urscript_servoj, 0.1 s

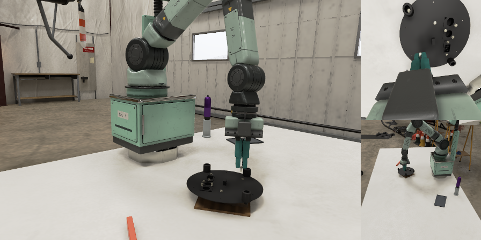R joints -13 45 -9 120 10 13 47, 414 -10 850, 6 -7 -100, -78 -63 0, 6. Camera 806 -572 1091, -74 65 -19, 66 75 2
servoj([-0.2188, 0.7809, -0.1579, 2.1021, 0.1782, 0.2216, 0.8287])
rq_move(238)

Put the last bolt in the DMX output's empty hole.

servoj([-0.2171, 0.7916, -0.2399, 2.1637, 0.1614, 0.1014, 0.8237])
rq_move(255)
